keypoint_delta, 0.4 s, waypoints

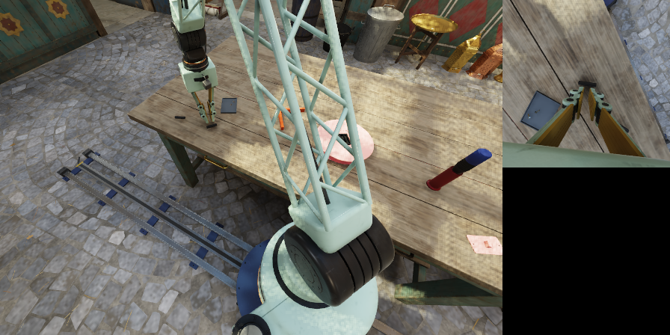R -195 619 697, 1 100 -1, -91 0 -41, 14. Base. Camera 664, 0 83 56, 100 0 0

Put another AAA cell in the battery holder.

R505499487535500509468500480 B500500500
